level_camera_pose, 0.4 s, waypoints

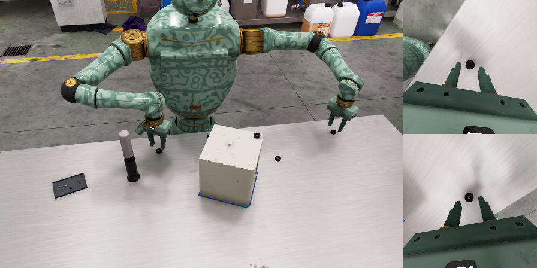R -177 866 922, 0 100 1, -93 0 37, 40. L 585 868 1041, -1 100 1, 62 1 -78, 39. Base. Camera 1667, 0 66 75, 100 0 0
R456716480500600501407500537040 L646717510499600501562501422039 B500500500

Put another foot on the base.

R457723480500600501407500537040
